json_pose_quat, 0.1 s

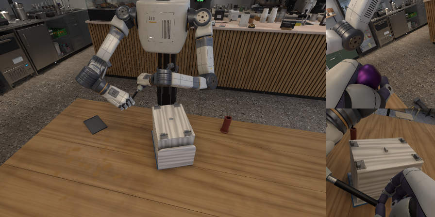R 516 -76 234, -42 12 -90, 28 96 0, 0, tips 18 41 106, 19 53 108, 7 45 63, -10 43 56, -22 41 51. L 329 -45 236, -43 -23 -87, 24 90 -36, 0, tips 36 -65 102, 20 -36 71, 5 -35 70, -9 -32 63, -22 -31 61. Base. Camera 1103 223 712, -77 -16 -62, -21 98 0
{"right": {"position": [0.516, -0.076, 0.234], "rotation": [0.221, -0.137, -0.965, -0.031], "gripper": 0.000, "thumb": [0.018, 0.041, 0.106], "index": [0.019, 0.053, 0.108], "middle": [0.007, 0.045, 0.063], "ring": [-0.010, 0.043, 0.056], "little": [-0.022, 0.041, 0.051]}, "left": {"position": [0.329, -0.045, 0.236], "rotation": [0.202, -0.159, -0.954, 0.153], "gripper": 0.000, "thumb": [0.036, -0.065, 0.102], "index": [0.020, -0.036, 0.071], "middle": [0.005, -0.035, 0.070], "ring": [-0.009, -0.032, 0.063], "little": [-0.022, -0.031, 0.061]}, "base": [0.000, 0.000, 0.000]}

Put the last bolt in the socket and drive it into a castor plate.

{"right": {"position": [0.518, -0.077, 0.234], "thumb": [0.019, 0.044, 0.104], "index": [0.020, 0.049, 0.105], "little": [-0.022, 0.041, 0.052]}, "left": {"position": [0.329, -0.045, 0.237], "rotation": [0.200, -0.160, -0.955, 0.152], "thumb": [0.034, -0.071, 0.098], "index": [0.022, -0.042, 0.053], "middle": [0.007, -0.045, 0.057], "ring": [-0.010, -0.042, 0.055], "little": [-0.023, -0.041, 0.049]}}
